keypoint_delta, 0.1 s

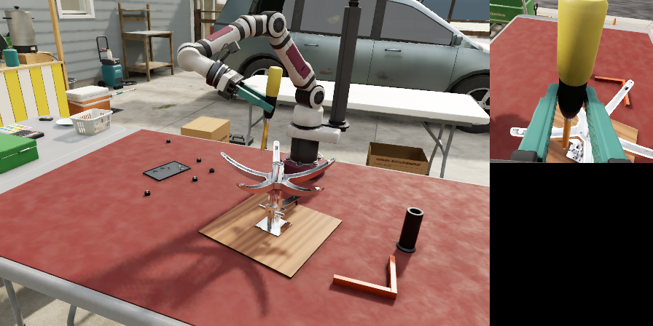R 71 225 885, 87 44 -22, -26 3 -97, 29. Camera 557, 1 40 92, 100 -3 0

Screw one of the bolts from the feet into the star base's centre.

R498496483495482447506480505
